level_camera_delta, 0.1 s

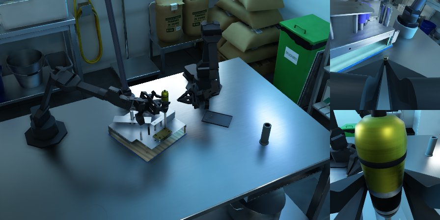R -10 1071 1398, 82 32 48, 50 0 -86, 34. L 60 1208 1586, -91 41 11, 2 -21 98, 2. Camera 1308, -1 63 78, 100 1 0

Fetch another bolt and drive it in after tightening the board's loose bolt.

R500500500500500500495 L500500500500500500498
